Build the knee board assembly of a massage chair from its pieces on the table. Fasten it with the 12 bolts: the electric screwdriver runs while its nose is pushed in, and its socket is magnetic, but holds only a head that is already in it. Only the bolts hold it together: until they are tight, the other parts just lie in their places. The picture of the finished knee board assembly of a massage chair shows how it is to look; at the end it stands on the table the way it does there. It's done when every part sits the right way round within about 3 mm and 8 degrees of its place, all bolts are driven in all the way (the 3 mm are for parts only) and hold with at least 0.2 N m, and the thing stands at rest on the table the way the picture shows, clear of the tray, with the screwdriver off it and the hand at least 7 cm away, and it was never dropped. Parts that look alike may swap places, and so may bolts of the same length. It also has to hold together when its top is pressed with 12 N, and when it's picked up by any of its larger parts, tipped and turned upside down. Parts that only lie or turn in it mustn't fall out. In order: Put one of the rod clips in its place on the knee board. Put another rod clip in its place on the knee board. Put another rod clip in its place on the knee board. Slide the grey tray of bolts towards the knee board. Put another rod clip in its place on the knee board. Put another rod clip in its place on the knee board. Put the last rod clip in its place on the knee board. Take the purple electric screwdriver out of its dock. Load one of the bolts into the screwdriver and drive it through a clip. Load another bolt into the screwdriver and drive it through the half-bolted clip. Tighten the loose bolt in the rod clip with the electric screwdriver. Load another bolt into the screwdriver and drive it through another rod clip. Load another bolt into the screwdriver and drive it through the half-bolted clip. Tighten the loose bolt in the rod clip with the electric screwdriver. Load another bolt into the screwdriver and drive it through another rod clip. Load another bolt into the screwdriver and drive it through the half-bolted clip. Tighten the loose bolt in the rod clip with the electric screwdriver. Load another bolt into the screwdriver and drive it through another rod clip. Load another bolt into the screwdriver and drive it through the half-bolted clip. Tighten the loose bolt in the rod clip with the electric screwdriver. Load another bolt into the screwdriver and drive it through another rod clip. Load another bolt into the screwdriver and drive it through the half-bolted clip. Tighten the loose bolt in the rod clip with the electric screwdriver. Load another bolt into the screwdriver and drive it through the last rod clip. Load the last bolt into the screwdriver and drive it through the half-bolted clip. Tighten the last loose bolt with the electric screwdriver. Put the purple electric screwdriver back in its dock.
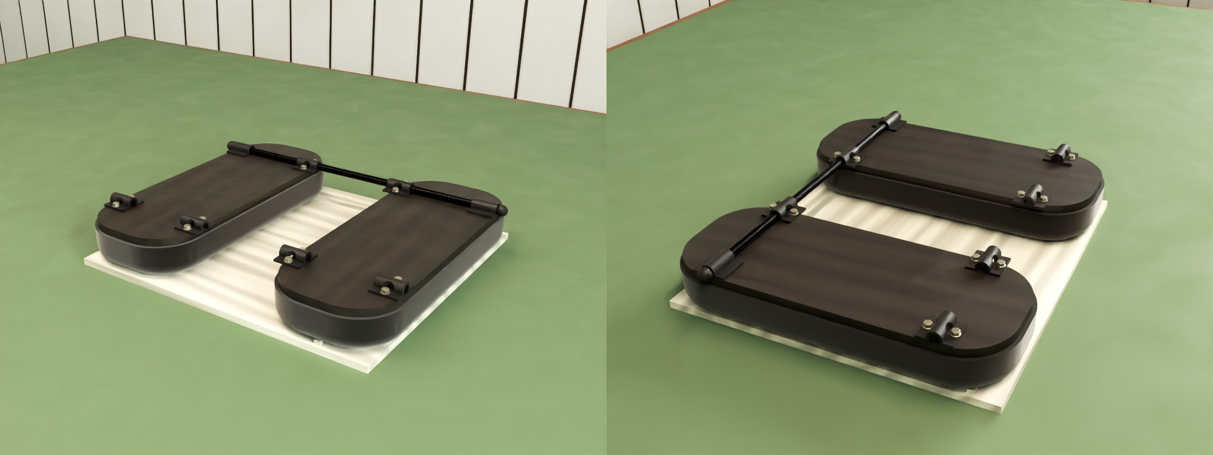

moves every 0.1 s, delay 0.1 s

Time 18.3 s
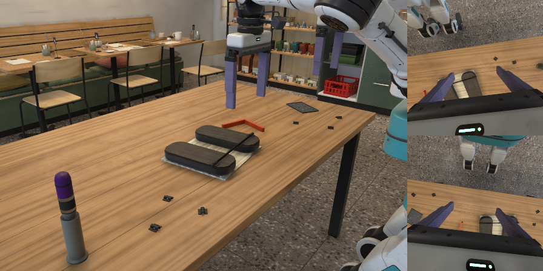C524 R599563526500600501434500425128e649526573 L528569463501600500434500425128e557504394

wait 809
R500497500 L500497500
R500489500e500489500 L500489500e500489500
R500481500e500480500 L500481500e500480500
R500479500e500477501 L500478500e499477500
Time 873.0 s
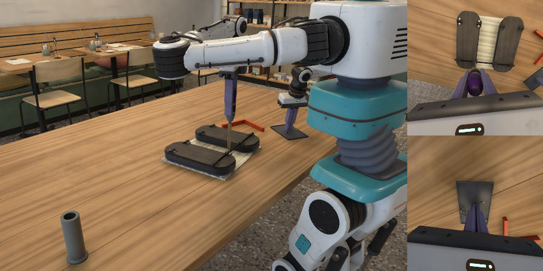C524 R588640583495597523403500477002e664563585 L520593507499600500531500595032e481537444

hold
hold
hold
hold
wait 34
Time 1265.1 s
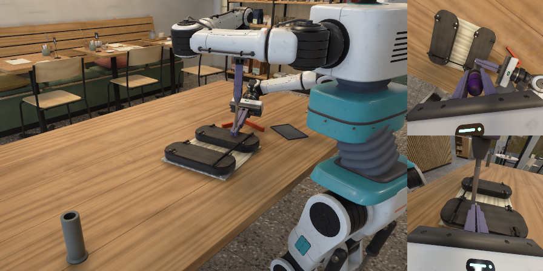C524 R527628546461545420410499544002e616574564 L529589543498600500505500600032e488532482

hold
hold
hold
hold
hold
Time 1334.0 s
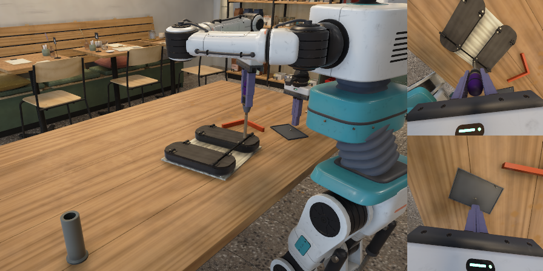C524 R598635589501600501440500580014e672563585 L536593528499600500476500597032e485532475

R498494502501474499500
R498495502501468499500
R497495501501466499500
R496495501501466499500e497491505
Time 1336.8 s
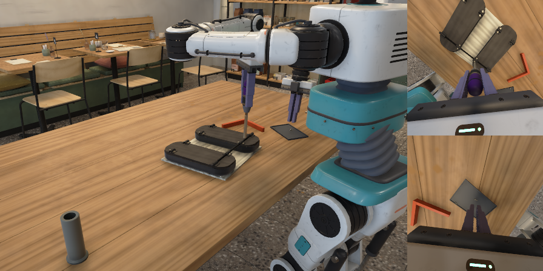C524 R591629580491598485586500450008e671550590 L536593528499600500476500597032e485533475

R504505499498465501500
R503505499499465500500
R503504499499466500500
R503503500498467500500e486498502
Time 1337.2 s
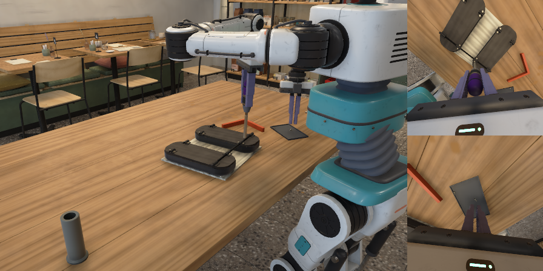C524 R593631580500598479600500500008e666551590 L536593528499600500476500597032e485533475

R503504501498469500500
R503504501499473500500
R503504500500478500500
R502506501500484500500
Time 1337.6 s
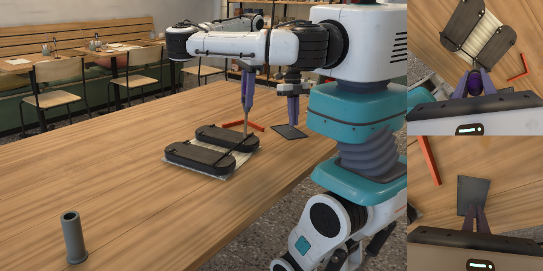C524 R594633580508597478592501539008e662551591 L536593528499600500476500597032e485533475

R501508501500491500500
R500506500500496500500
hold
R500500500500500500500
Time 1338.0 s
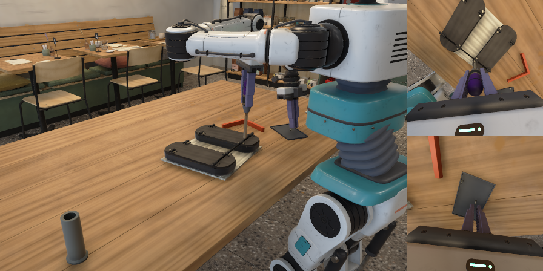C524 R595636580512597480584501554008e660552591 L536593528499600500476500597032e485533475

R500500500
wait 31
R500504500
R500510500500499500500
R500511500
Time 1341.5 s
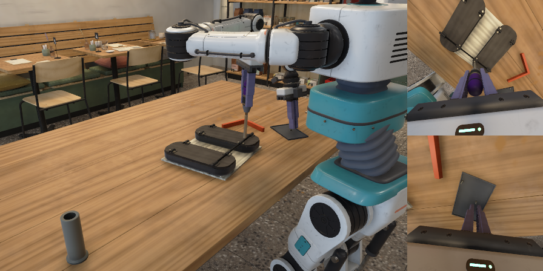C524 R595638580512597480584501554008e659553590 L536593528499600500476500597032e485533475

R500508500
R500505500
hold
hold
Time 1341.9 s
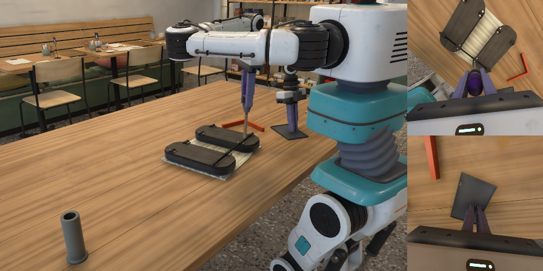C524 R595640580512597480584501554008e659554590 L536593528499600500476500597032e485533475

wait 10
R500501500500500500492
hold
hold
hold
hold
hold
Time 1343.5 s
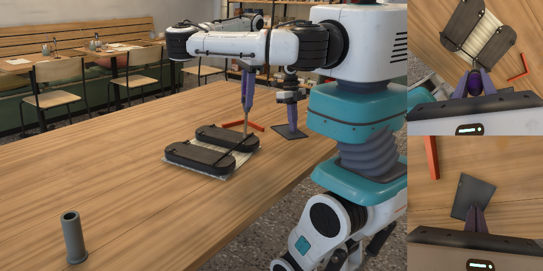C524 R595640581512597480584501554002e659554590 L536593528499600500476500597032e485533475

hold
hold
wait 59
R500495499
R500486499
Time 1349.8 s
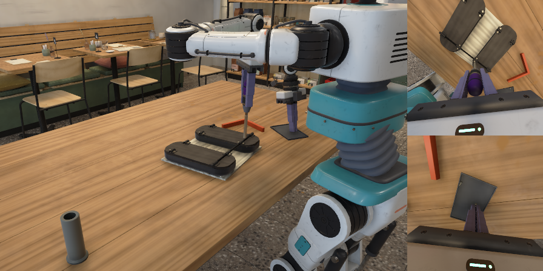C524 R595639580512597480584501554002e659554590 L536593528499600500476500597032e485533475

R496474498502498502500e502485504
R491465496506496503500
R485465495509494505500
R479471493511492508500
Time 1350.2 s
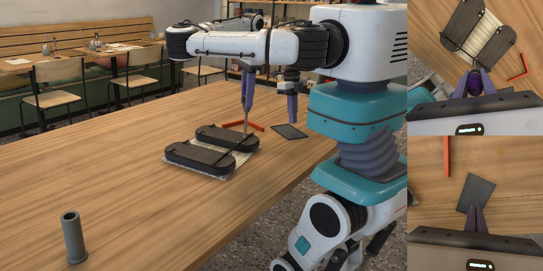C524 R591626579508599489581500559002e659547592 L536593528499600500476500597032e485533475

R475476490511490509500
R472479489511490510500
R470483489511491511500
R469486489511491511500
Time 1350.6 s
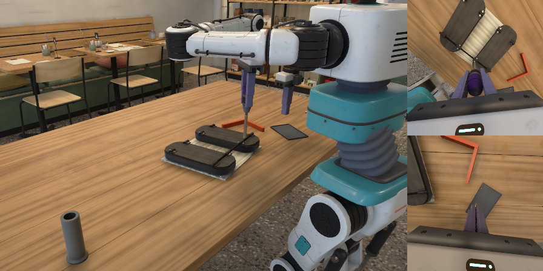C524 R579617574493600506572501570002e655543592 L536593528499600500476500597032e485533475

R470489489511491511500
R469490488510491512500
R469492488509491512500
R469494488509490512500
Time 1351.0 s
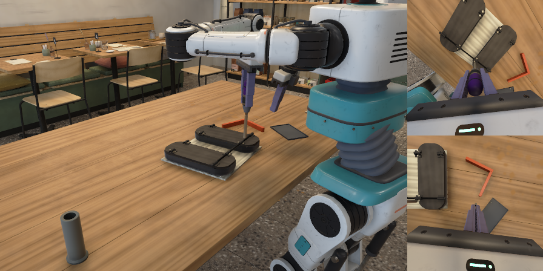C524 R567613570477596518563500578002e650543592 L536593528499600500476500597032e485533475

R469496487509490513500
R468497487509491514500
R468498488508491514500
R468499488507491514500
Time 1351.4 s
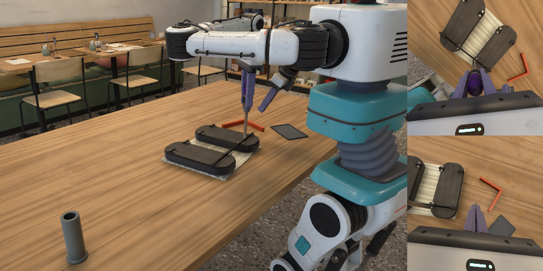C524 R552611564454585526549500587002e643547590 L536593528499600500476500597032e485533475

R469501488507491514500
R469503487507490514500
R469505487506490514500
R470506487506491515500
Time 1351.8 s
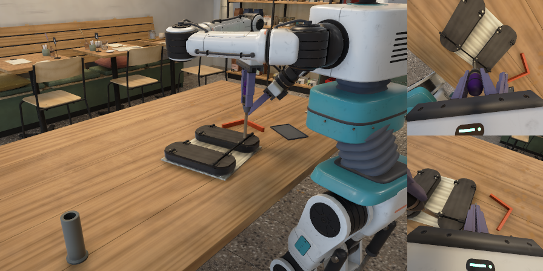C524 R538612558434571526536500593002e640554588 L536593528499600500476500597032e485533475

R471508489505491516500
R471510489504490515500
R472514490504491514500
R473520491503493512500
